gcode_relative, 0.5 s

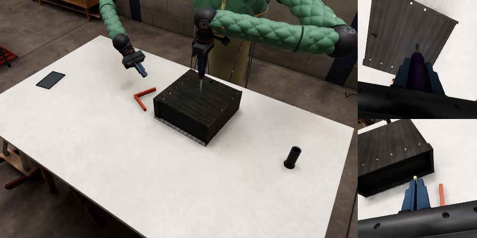R 660 -133 924, 23 83 -50, 96 -27 0, 2. L 658 192 1090, 0 0 -100, 100 6 0, 27. Base. Camera 1524 628 1758, -59 -38 -71, -54 84 0

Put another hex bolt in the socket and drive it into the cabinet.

T1 G91 G1 X-0.2 Y-0.7 Z0.1 A0.0 B0.0 C0.0 S0.0
T2 G91 G1 X6.6 Y-114.9 Z14.4 A0.0 B0.0 C0.0 S17.5
